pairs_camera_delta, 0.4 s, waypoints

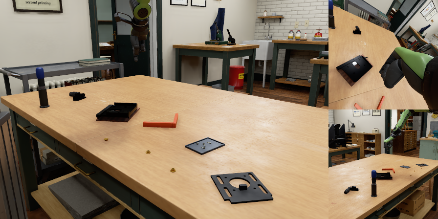R -112 -207 1123, 1 95 31, -14 -31 94, 0, tips 21 44 80, 18 47 124, 6 44 74, -10 40 66. Base. Camera 389, -1 -96 -29

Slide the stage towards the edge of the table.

position x=+17 y=+75 z=-29 rotation rx=+7.6 ry=+14.2 rz=+5.3 thumb thumb_x=+0 thumb_y=+1 thumb_z=-1 index index_x=+0 index_y=+1 index_z=+0 middle middle_x=+0 middle_y=+0 middle_z=+0 ring ring_x=+0 ring_y=-1 ring_z=+0 | base forward=+0 left=+0 turn_left=+0.0
